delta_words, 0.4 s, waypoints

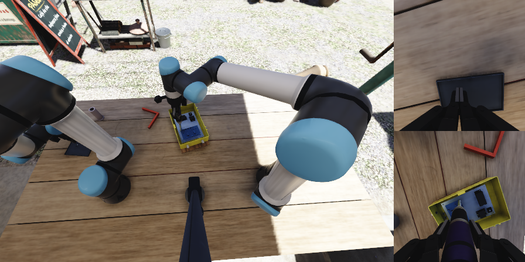R -100 621 465, 0 100 0, 8 0 100, 44. L -743 794 393, 0 100 0, 98 0 -20, 0. Camera 847, 0 87 50, 100 0 0

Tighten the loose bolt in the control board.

R left 1 away 1 close 9 L right 0
